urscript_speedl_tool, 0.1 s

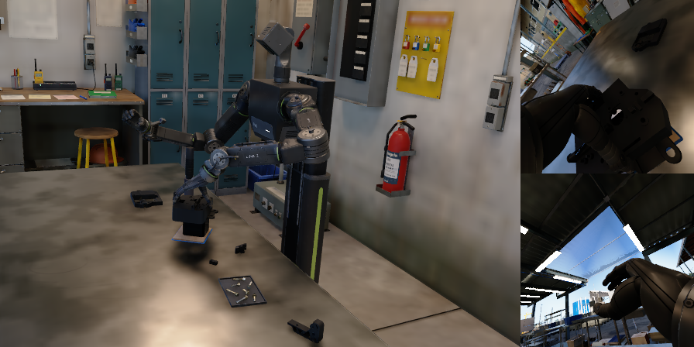R -473 394 1996, 19 0 -98, -65 -75 -12, 32, tips 13 17 104, 18 61 105, 3 61 105, -10 62 102, -23 63 92. L -187 589 1593, 0 100 1, 99 0 -16, 81, tips 13 19 99, 18 -96 99, 4 -96 101, -10 -96 99, -24 -92 82. Base. Camera 699, 2 28 96, 100 -6 0

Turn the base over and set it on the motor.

speedl(in_tool([0.000, 0.000, 0.000, 0.00, 0.00, 0.00]), a=5) # right
rq_move(154) # right
set_thumb([0.000, 0.000, 0.000]) # right
set_index([0.000, 0.000, 0.000]) # right
set_middle([0.000, 0.000, 0.000]) # right
set_ring([0.000, 0.000, 0.000]) # right
set_little([0.000, 0.000, 0.000]) # right
speedl(in_tool([0.000, 0.000, 0.000, 0.00, 0.00, 0.00]), a=5) # left
rq_move(0) # left
set_thumb([0.000, 0.000, 0.000]) # left
set_index([0.000, 0.000, 0.000]) # left
set_middle([0.000, 0.000, 0.000]) # left
set_ring([0.000, 0.000, 0.000]) # left
set_little([0.000, 0.000, 0.000]) # left
set_base([0.000, 0.000, 0.00])
